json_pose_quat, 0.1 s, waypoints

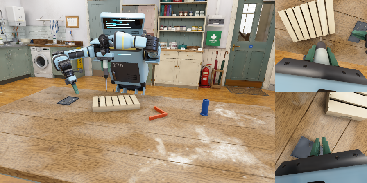R 507 -225 72, -1 36 -93, 69 68 25, 10. L 440 -26 237, -1 -1 -100, 1 -100 1, 35. Base. Camera 1623 489 491, -93 -22 -31, -24 97 2
{"right": {"position": [0.507, -0.225, 0.072], "rotation": [0.073, -0.365, -0.913, -0.167], "gripper": 0.010}, "left": {"position": [0.440, -0.026, 0.237], "rotation": [0.004, 1.000, 0.003, -0.004], "gripper": 0.035}, "base": [0.000, 0.000, 0.000]}

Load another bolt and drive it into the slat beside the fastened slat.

{"right": {"position": [0.509, -0.231, 0.072], "rotation": [0.051, -0.292, -0.945, -0.140]}, "left": {"position": [0.441, -0.026, 0.238], "rotation": [0.007, 1.000, 0.003, -0.004], "gripper": 0.025}, "base": [0.000, 0.000, -0.001]}
